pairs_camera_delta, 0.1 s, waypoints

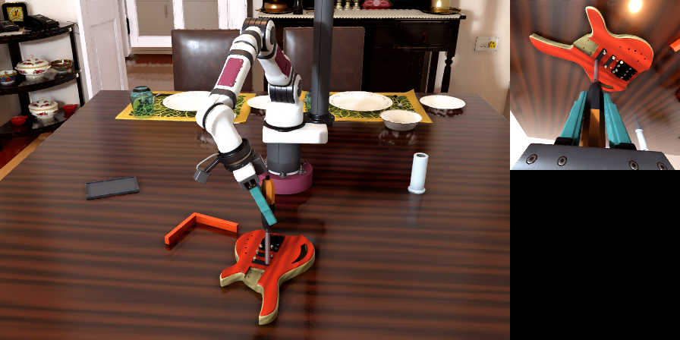R 30 92 1115, 43 79 44, -15 -42 89, 27. Camera 1467, -1 -91 -42

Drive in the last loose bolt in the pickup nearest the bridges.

position x=+0 y=-2 z=-1 rotation rx=-0.1 ry=-0.1 rz=+0.2 grip=-10
